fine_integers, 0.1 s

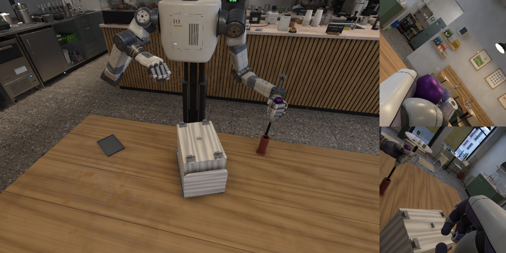R 402 -43 365, 12 32 -94, 33 88 34, 4, tips 17 33 106, 18 61 108, 7 43 74, -10 40 66, -21 39 59. L 395 392 291, 63 -77 10, -77 -63 -8, 0, tips 36 -65 102, 20 -36 71, 6 -35 70, -9 -32 63, -22 -31 61. Base. Camera 1103 223 712, -77 -16 -62, -21 98 0
40188,-4310,36490,5472,29847,5290,392,1725,3309,10596,1846,6055,10796,656,4347,7420,-976,4034,6596,-2140,3930,5943,39453,39153,29092,15857,-8359,18139,0,3622,-6524,10180,1977,-3573,7085,560,-3474,6992,-916,-3217,6330,-2185,-3092,6058,0,0,0

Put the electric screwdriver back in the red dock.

40170,-4332,36505,5472,29844,5301,364,1711,3292,10599,1844,6050,10798,655,4352,7435,-977,4034,6601,-2106,3921,5898,39433,39053,28581,15914,-8403,18096,0,3347,-7025,9881,2153,-4230,5332,735,-4566,5682,-1034,-4204,5539,-2202,-3995,4868,0,2,-3
